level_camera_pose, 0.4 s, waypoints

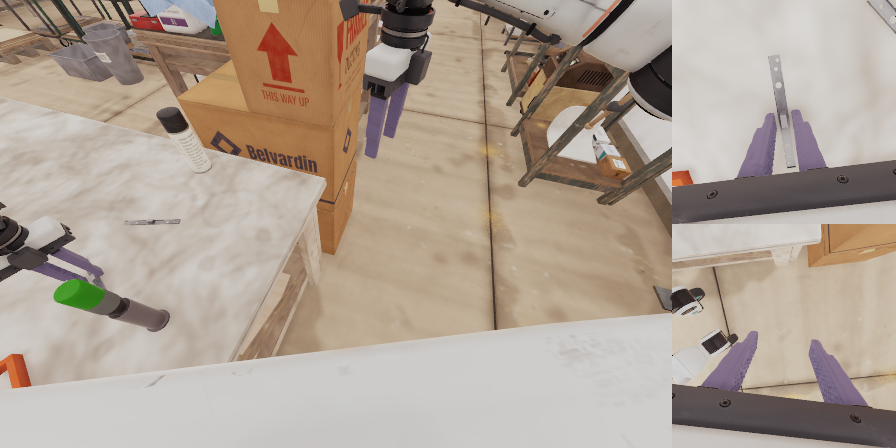R 93 283 403, -2 100 1, 56 0 83, 70. L -611 529 209, 0 100 0, 65 0 76, 22. Base. Camera 550, 0 82 57, 100 0 0
R523571351498600501556500583070 L347632302500600500565500576022 B500500500

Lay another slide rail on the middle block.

L347633302500600500565500576000
